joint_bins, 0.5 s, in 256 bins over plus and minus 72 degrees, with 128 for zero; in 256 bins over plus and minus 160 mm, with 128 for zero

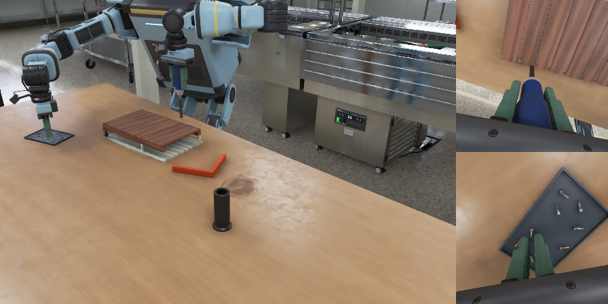R joints 102 26 -80 64 76 -86 -104, 630 -212 31, 0 0 -100, -63 -77 0, 9. L joints 136 50 -99 123 -79 88 59, 420 210 203, 0 1 -100, -21 -98 -1, 34. Torso joints 383. Base. Camera 1590 935 619, -81 -38 -44, -42 91 0

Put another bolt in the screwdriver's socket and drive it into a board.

126 127 129 126 127 129 140 22 127 128 127 128 127 127 128 47 128 128 128 128
